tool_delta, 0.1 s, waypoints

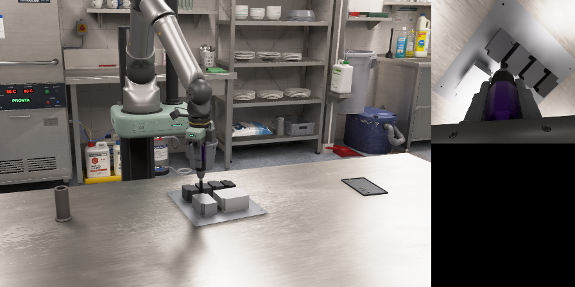R -39 451 1303, 2 100 8, 35 -9 93, 31. Base. Camera 595, 0 29 96, 100 -2 0

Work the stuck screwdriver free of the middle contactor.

R502496513497499500490 B500500500
